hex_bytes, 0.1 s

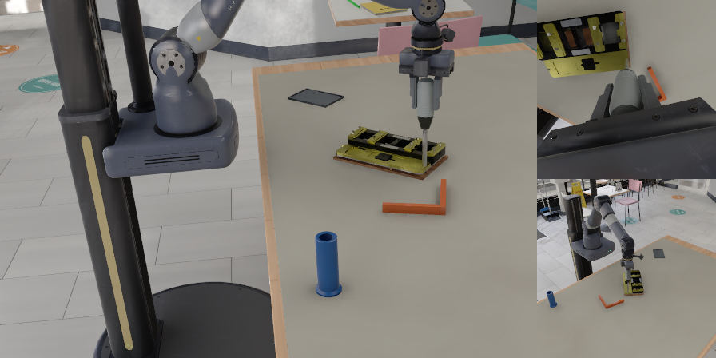R 307 584 1505, 0 100 0, 89 0 -46, 38. Base. Camera 763, -4 44 90, 100 8 0

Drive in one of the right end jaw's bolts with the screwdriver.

81380377D800800800FFF800800800
